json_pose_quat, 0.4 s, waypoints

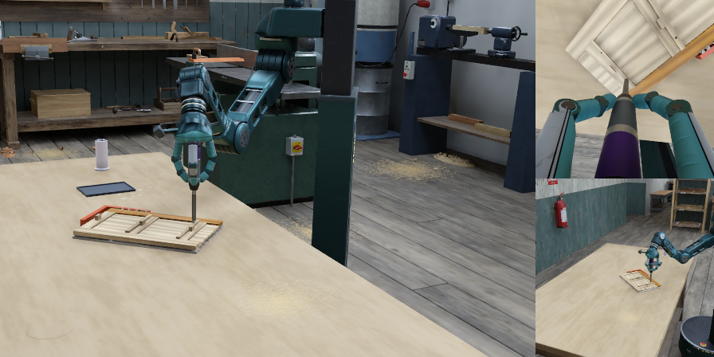R 190 554 140, -3 4 -100, 20 -98 -4, 23, tips 0 -21 151, 17 10 151, -16 9 150. Base. Camera -239 2198 593, 14 -96 -26, -99 -16 3
{"arm": {"position": [0.190, 0.554, 0.140], "rotation": [0.020, -0.994, -0.103, 0.012], "gripper": 0.023, "thumb": [0.000, -0.021, 0.151], "index": [0.017, 0.010, 0.151], "middle": [-0.016, 0.009, 0.150]}, "base": [0.000, 0.000, 0.000]}

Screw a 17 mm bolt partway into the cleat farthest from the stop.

{"arm": {"position": [0.190, 0.554, 0.134], "rotation": [0.018, -0.994, -0.102, 0.014], "gripper": 0.008, "thumb": [0.001, 0.003, 0.137], "index": [-0.007, -0.014, 0.131], "middle": [0.001, -0.003, 0.140]}}
